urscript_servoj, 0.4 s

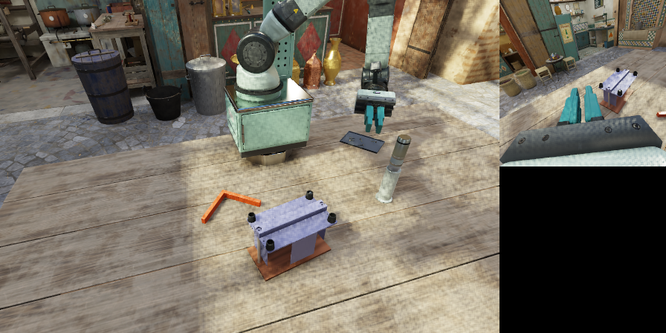R joints -63 42 -1 130 -83 78 -8, 349 166 264, 83 -53 -20, -54 -84 0, 13. Camera 873 -291 618, -77 20 -60, 27 96 -3
servoj([-1.1066, 0.7388, -0.0218, 2.2695, -1.4528, 1.3656, -0.1367])
rq_move(220)

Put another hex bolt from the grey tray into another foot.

servoj([-1.2241, 0.7318, 0.0963, 2.1653, -1.3259, 1.4084, -0.2319])
rq_move(201)
